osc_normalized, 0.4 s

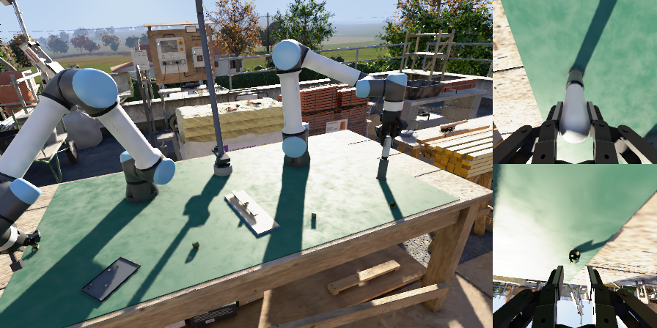R 357 -796 62, -68 -4 -73, 16 -98 -9, 31. L 410 687 195, 1 2 -100, -17 -98 -2, 31. Camera 1313 -317 676, -85 29 -43, 35 94 -5

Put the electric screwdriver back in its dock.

[0.004, 0.003, -0.015, -0.118, 0.040, -0.070, 0.27, 0.000, 0.000, 0.000, 0.000, 0.000, 0.000, 0.48]
